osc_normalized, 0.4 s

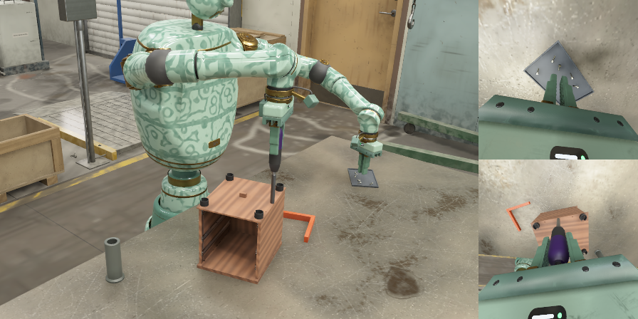R 592 -257 343, 1 0 -100, 34 -94 0, 31. L 539 389 44, -1 -1 -100, -96 29 0, 8. Base. Camera 1248 -1213 809, -58 71 -40, 77 64 3

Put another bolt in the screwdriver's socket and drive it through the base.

[0.000, 0.000, 0.020, 0.000, 0.000, 0.000, 0.62, -0.002, -0.007, -0.027, 0.000, 0.000, 0.014, 0.83, 0.000, 0.000, 0.000]
